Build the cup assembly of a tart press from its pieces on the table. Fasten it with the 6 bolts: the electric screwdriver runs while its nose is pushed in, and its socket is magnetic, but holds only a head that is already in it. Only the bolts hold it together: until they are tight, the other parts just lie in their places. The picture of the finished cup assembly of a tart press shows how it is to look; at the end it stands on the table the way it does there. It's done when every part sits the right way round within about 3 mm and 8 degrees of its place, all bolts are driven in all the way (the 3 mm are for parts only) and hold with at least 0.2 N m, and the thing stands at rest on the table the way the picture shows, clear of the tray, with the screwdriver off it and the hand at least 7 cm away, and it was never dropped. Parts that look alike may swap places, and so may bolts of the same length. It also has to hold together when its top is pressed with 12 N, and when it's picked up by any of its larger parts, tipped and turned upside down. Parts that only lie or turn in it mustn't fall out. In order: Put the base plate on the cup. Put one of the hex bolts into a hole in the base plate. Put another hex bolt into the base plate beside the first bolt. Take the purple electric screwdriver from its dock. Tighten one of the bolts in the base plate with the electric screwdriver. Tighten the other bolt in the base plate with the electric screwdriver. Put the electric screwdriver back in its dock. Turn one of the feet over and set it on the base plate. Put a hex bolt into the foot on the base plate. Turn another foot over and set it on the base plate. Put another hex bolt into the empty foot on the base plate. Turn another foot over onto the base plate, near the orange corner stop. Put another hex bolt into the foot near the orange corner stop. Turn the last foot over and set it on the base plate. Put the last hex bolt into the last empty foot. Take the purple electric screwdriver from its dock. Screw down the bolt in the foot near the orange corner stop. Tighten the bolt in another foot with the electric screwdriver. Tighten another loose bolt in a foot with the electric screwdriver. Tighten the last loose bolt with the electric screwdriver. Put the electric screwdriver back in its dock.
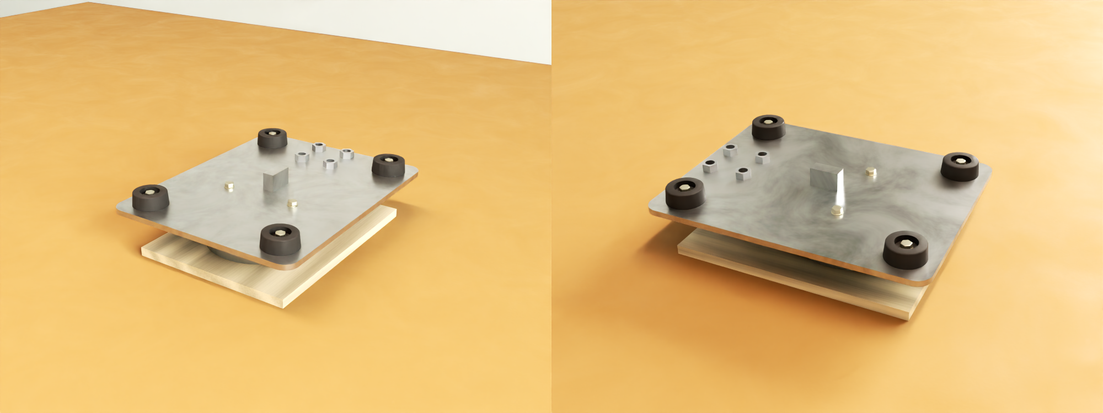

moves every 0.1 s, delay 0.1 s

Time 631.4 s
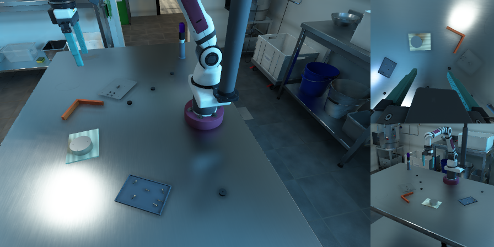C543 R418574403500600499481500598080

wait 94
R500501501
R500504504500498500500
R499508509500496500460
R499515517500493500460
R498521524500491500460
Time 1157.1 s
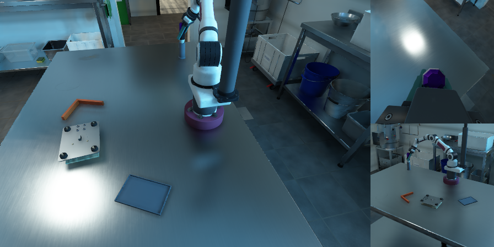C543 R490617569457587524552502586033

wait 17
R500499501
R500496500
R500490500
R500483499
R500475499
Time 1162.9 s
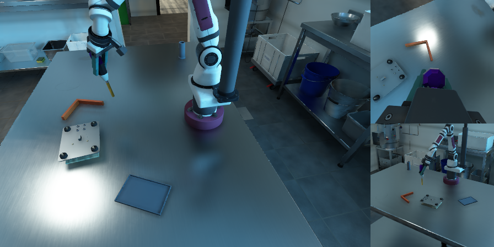C543 R415598425463589526547493588033

R474504451497493505500
R477505457497494505500
R482507465497495504500
R488507476497496503500
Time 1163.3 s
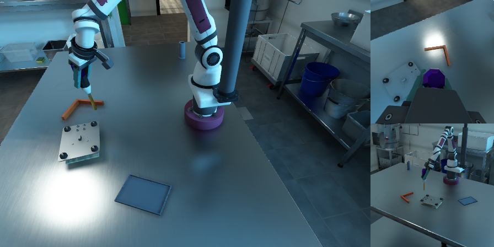C543 R405600406455587521540498592033

R494506487
R498503494
R500501498
hold
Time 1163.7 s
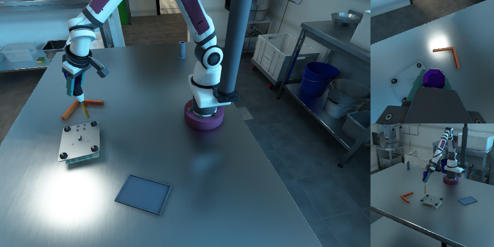C543 R401603399452586517536502593033

hold
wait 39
R501499499
R503500498
R505501497
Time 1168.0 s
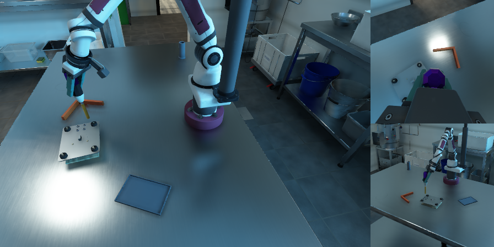C543 R402603399452586517536502593033

R508502496
R509503496
R508503496
R506503497
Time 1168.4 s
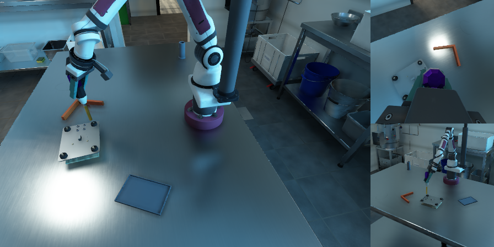C543 R405604397452586517536502593033

R503502498
hold
hold
hold
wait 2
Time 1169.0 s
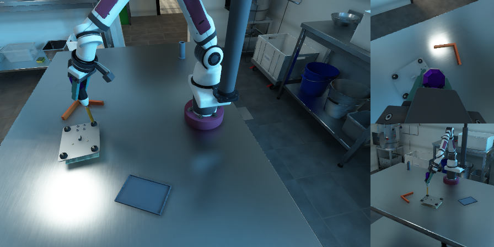C543 R406605397452586517536502593033

hold
R500500500
R501501500
R501501500
R501502500
R501503500
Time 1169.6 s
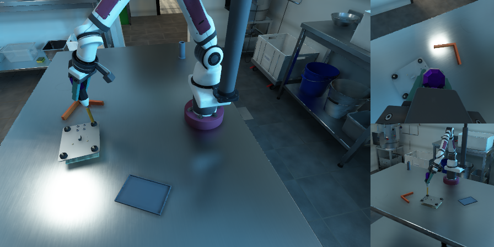C543 R406606397452586517536502593033

hold
hold
R500501500
hold
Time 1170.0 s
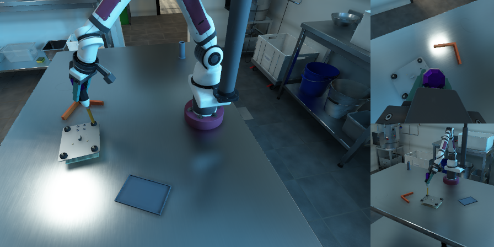C543 R406606397452586517536502593033

R500502501
hold
R500502501
R500502501
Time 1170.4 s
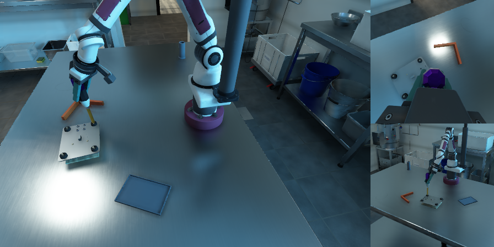C543 R406607397452586517536502593033

hold
hold
hold
hold
hold
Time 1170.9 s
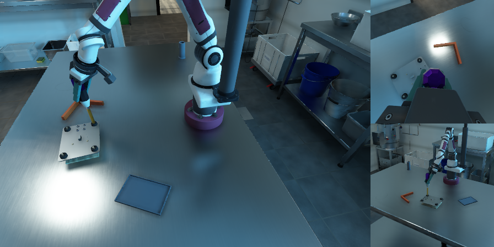C543 R406607397452586517536502593033

hold
hold
hold
hold
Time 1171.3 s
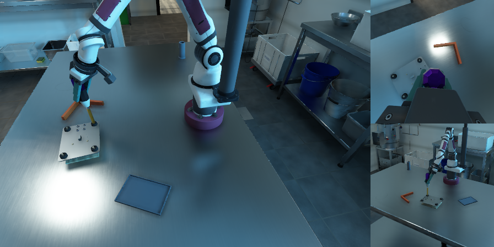C543 R406607397452586517536502593033

hold
hold
hold
hold
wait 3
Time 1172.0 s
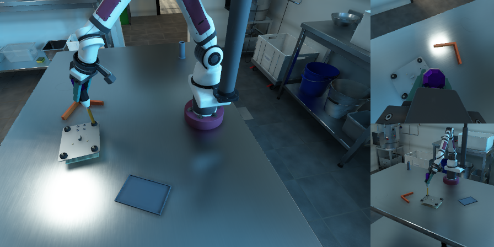C543 R406607397452586517536502593033

hold
hold
hold
hold
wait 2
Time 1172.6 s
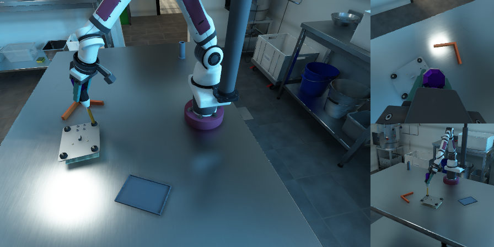C543 R406607397452586517536502593033

hold
hold
hold
hold
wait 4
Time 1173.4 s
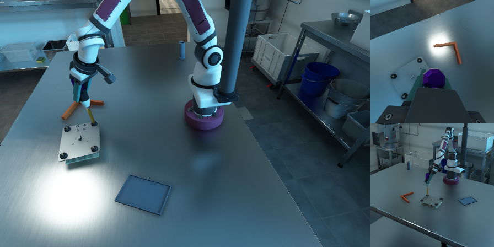C543 R406607397452586517536502593033

hold
hold
hold
hold
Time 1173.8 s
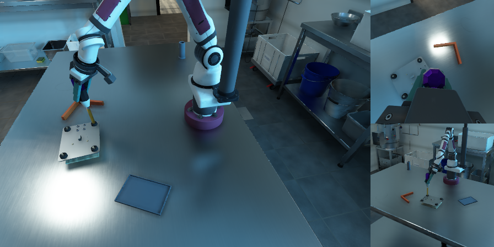C543 R406607397452586517536502593033

hold
hold
hold
hold
hold
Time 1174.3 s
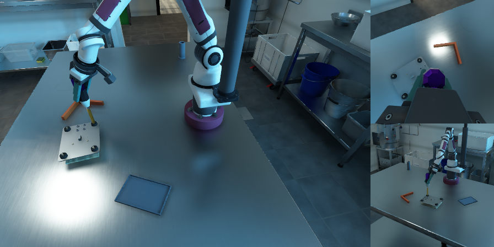C543 R406607397452586517536502593033

hold
hold
hold
hold
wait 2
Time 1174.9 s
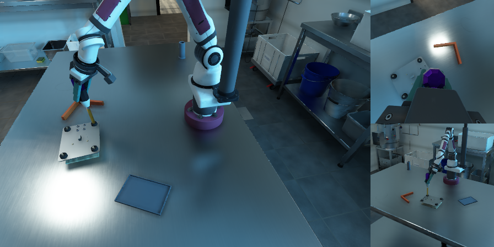C543 R406607397452586517536502593033

hold
hold
hold
hold
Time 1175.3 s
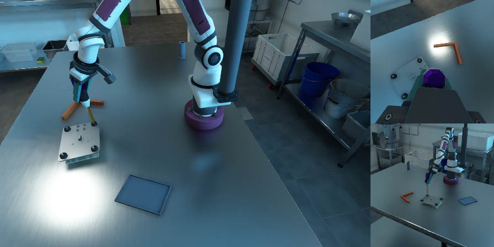C543 R406607397452586517536502593033

hold
hold
hold
hold
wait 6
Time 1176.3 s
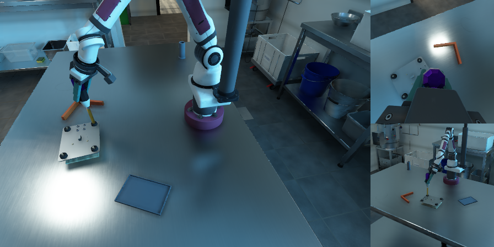C543 R406607397452586517536502593033

hold
hold
hold
hold
hold
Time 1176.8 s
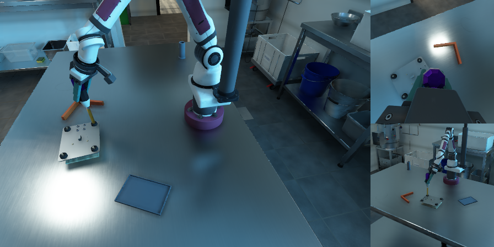C543 R406607397452586517536502593033

hold
hold
hold
hold
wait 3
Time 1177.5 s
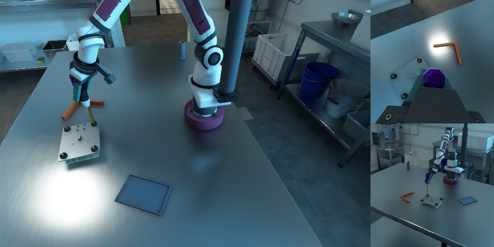C543 R406607397452586517536502593033

hold
hold
hold
hold
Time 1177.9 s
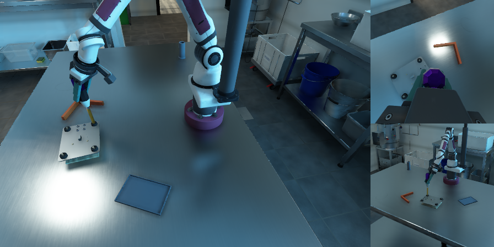C543 R406607397452586517536502593033

R499501500
R498500499
hold
R500501499
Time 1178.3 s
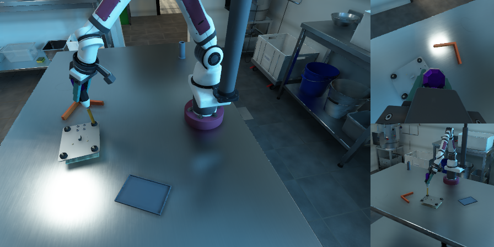C543 R406607397453587517536501593033

hold
R501501499
R501500500
R501500501
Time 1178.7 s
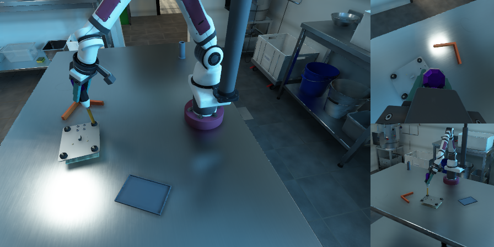C543 R406607397452586518536501593033

hold
R499501501
hold
hold
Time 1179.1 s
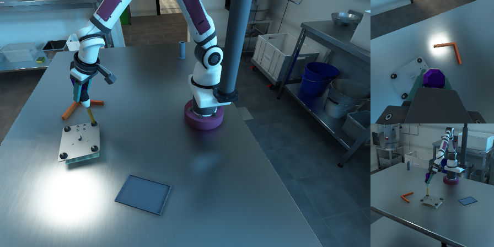C543 R406607397452586517536502593033

hold
R499500499
R500500499
hold
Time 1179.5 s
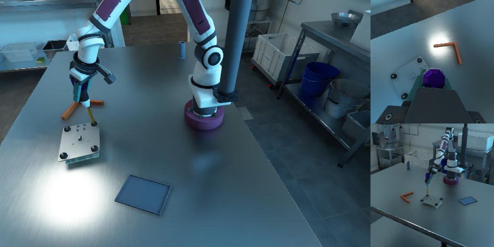C543 R406607397453586517536502593033

hold
R500500501
hold
hold
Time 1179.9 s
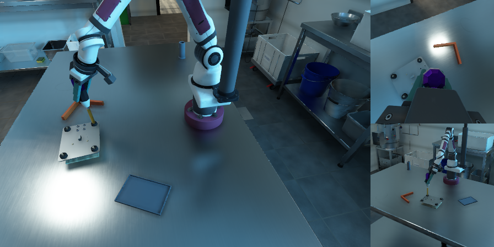C543 R406607397452586517536502593033

hold
R500501500
hold
hold
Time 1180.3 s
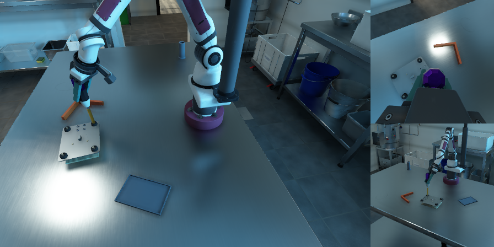C543 R406607397452586517536502593033

hold
hold
hold
hold
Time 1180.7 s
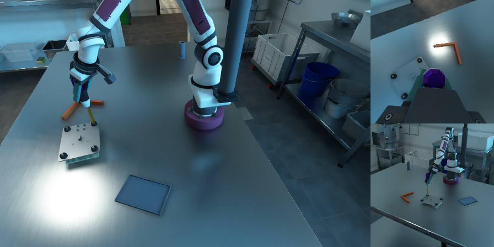C543 R406607397452586517536502593033

hold
hold
hold
R500503500
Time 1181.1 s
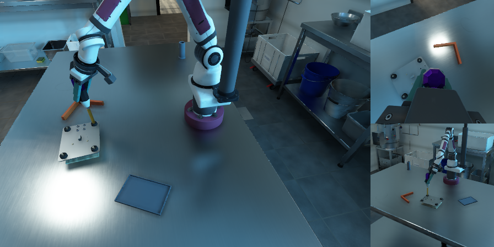C543 R406607397452586517536502593033

R500504500
R500504500
R500504500
R500504500
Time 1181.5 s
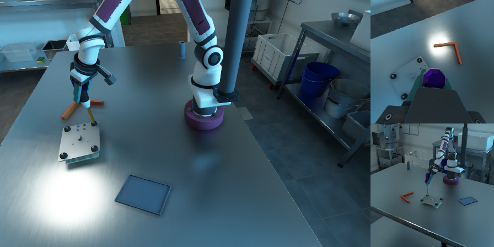C543 R406608397452586517536502593033

R500504500
hold
hold
hold
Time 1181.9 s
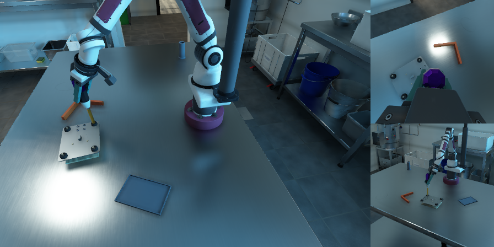C543 R406608397452586517536502593033

hold
hold
R500502500
R500500500
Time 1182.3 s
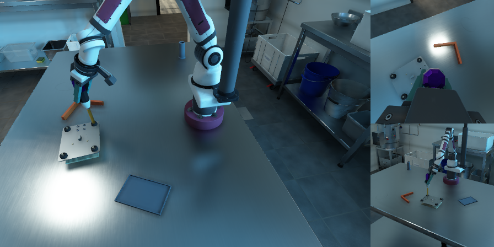C543 R406608397452586517536502593033

R500499500
R500499500
hold
R500500500
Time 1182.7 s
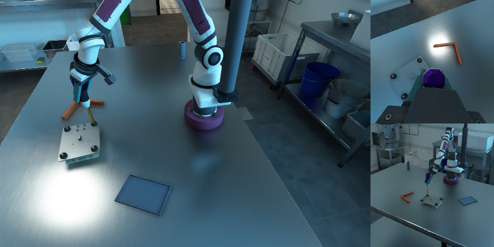C543 R406607397452586517536502593033

hold
hold
hold
hold
R500501500
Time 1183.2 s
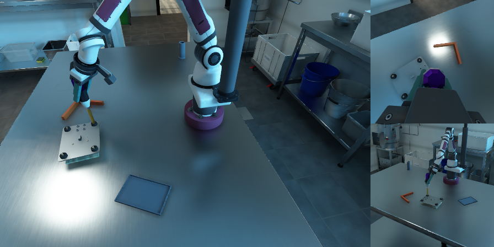C543 R406607397452586517536502593033

R500502500
R500503500
R500503500
hold
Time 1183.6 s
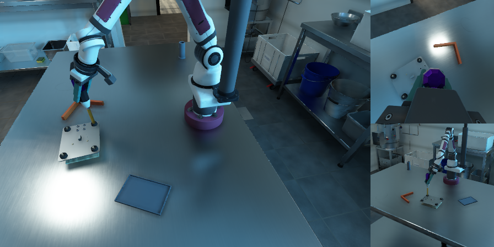C543 R406608397452586517536502593033

hold
R500503501
hold
hold
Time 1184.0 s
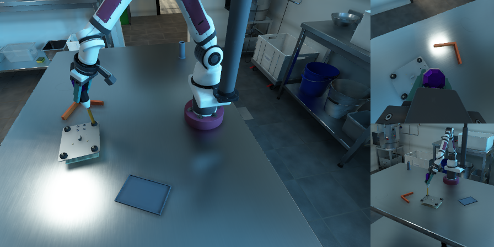C543 R406608397452586517536502593033

R500502500
R500503500
hold
hold
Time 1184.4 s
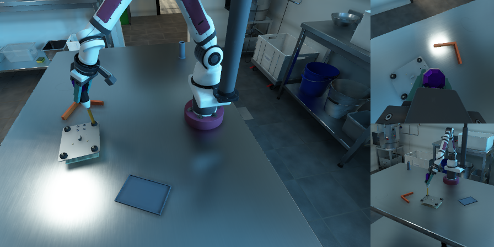C543 R406608397452586517536502593033

hold
R500503500
hold
R500503500
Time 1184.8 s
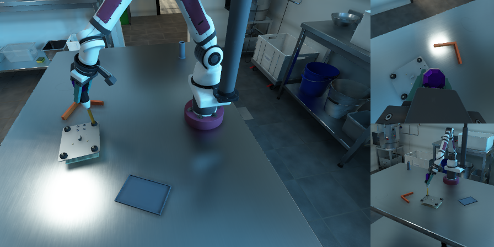C543 R406608397452586517536502593033

hold
R500503501
hold
R500503500
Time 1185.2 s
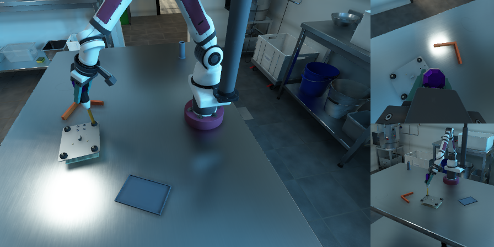C543 R406608397452586517536502593033

R500503500
hold
hold
R500503500
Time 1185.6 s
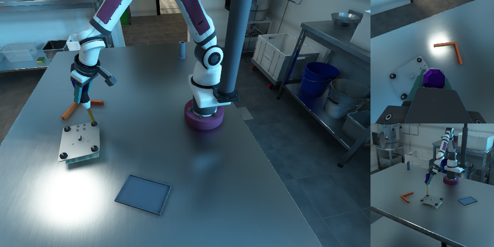C543 R406609397452586517536502593033

hold
hold
hold
hold
